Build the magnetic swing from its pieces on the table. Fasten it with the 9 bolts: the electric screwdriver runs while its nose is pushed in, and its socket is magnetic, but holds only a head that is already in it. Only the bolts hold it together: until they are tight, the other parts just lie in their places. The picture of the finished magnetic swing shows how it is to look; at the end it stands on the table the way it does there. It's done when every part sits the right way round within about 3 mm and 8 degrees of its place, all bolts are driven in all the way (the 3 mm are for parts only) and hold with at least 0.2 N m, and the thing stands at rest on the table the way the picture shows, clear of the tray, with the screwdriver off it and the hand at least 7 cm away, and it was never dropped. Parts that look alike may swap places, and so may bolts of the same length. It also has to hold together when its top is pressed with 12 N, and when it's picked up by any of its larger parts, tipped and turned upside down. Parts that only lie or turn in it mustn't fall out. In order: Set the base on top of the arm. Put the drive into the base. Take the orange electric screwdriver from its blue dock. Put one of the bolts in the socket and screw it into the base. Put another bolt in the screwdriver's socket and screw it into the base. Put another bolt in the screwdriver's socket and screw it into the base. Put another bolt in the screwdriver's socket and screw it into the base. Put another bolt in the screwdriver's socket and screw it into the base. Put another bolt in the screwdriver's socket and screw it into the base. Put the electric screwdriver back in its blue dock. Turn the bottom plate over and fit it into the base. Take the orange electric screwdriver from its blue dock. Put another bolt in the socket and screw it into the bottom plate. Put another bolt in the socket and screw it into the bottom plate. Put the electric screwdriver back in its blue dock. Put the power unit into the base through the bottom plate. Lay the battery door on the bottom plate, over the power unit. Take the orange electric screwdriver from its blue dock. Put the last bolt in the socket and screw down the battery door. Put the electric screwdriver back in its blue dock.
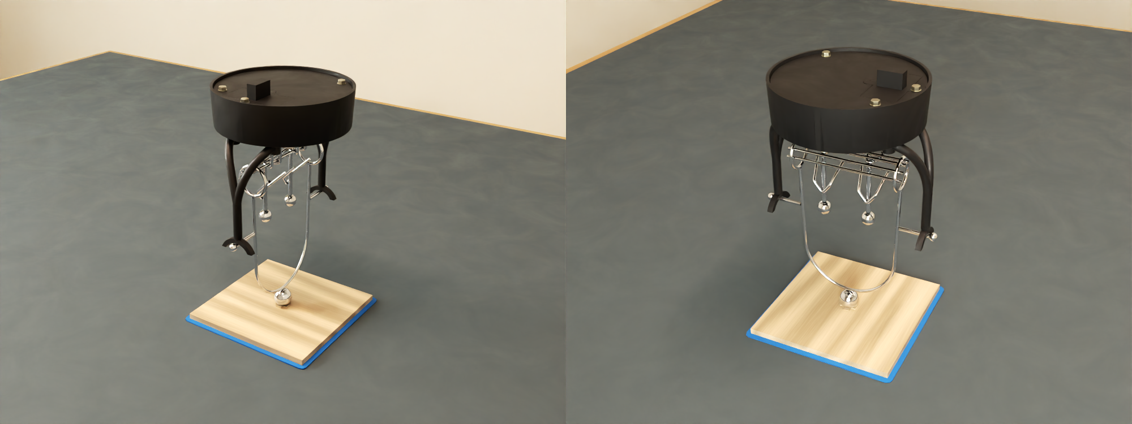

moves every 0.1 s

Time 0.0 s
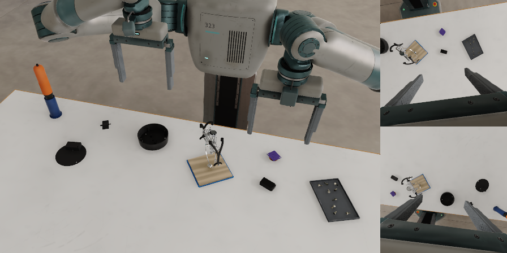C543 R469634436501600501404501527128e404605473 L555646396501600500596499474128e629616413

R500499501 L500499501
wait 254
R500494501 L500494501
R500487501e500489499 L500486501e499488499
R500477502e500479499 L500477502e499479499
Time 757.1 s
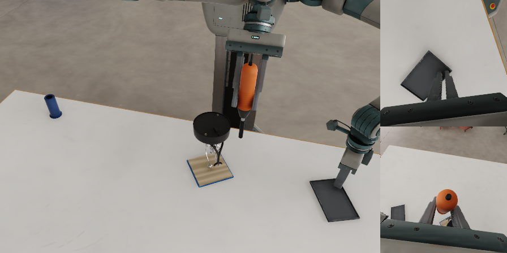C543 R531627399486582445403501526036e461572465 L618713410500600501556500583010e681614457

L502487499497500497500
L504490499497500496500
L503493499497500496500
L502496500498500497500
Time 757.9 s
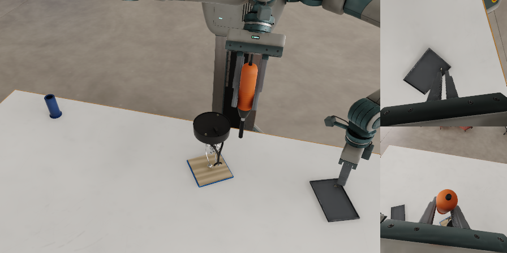C543 R531627399486582445403501526036e461572465 L619709409506600496556500583010e681613456

hold
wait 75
L497500502500498501500
L493503503501494502500
L489506504502490504500
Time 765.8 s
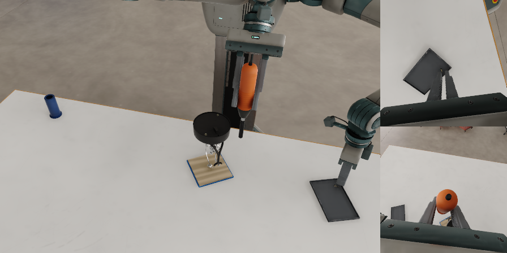C543 R531627400486582445403501526036e461572465 L618710409505600496554500584010e681613456

L486508504502487504500
L488508503502488504500
L491508502501492503500
L495507502501496502500
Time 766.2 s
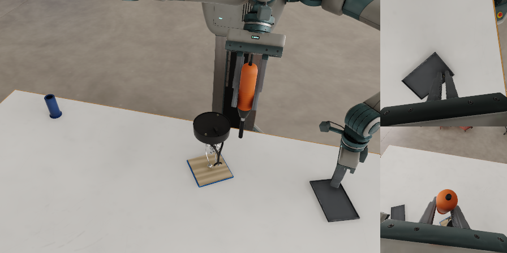C543 R531627399486582445403501526036e461572465 L614713410501600500541500591010e679615455

L498505502
L499503502
L500501501
hold
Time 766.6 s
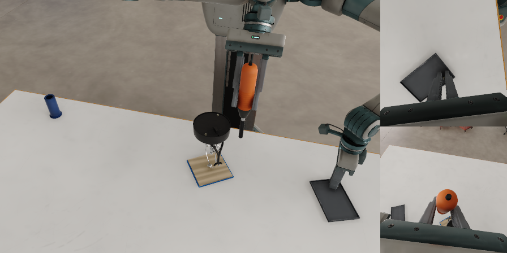C543 R531627400486582445403501526036e461572465 L614715410500600500540500592010e679616455

L500500500
L500499501500500500497
hold
hold
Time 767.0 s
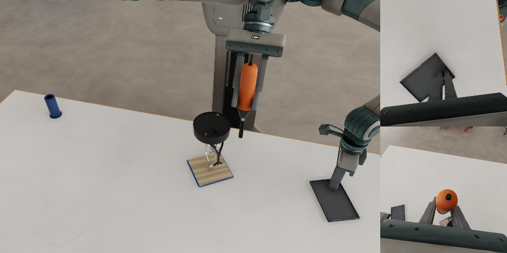C543 R531627400486582445403501526036e461572465 L614715410500600500540500592006e679616455

L499499501
hold
L499497501499500500496
L498493501499500500497
L495492500
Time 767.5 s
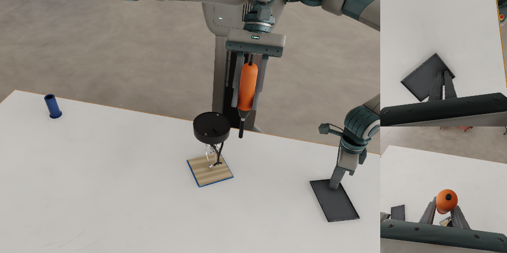C543 R531627399486582445403501526036e461572465 L614714410500600500540500592006e679616455

L489494499
L488500500
L491505500
L496506501
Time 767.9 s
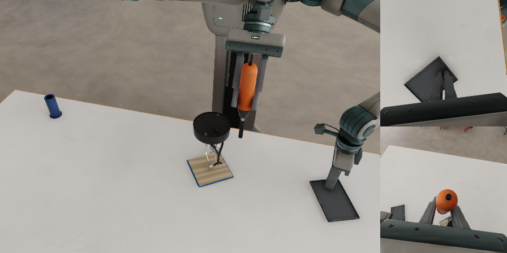C543 R531627399486582445403501526036e461572465 L610715409500600500540500591006e677617453

hold
hold
hold
hold
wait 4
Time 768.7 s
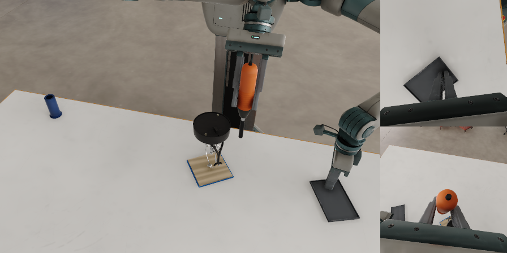C543 R531627400486582445403501526036e461572465 L610715409500600500540500592006e676617453

L500499501500500500505
hold
hold
L503498499499500498500
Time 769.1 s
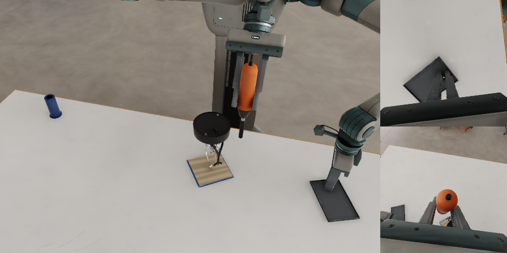C543 R531627399486582445403501526036e461572465 L610715409500600500540500592011e676617453

L508497498499500496500
L510496497498499495500
L511496496498499495500e498496497
L508498497
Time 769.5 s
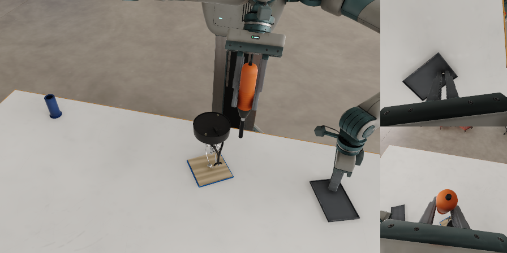C543 R531627400486582445403501526036e461572465 L613715408505600498540500592011e676616453

L505500498499500498500
L502501500
L501501501
hold
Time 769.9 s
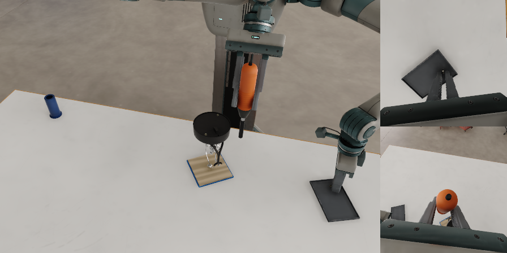C543 R531627400486582445403501526036e461572465 L615715407506600497540500592011e676616452

L500500501500500500489
hold
hold
hold
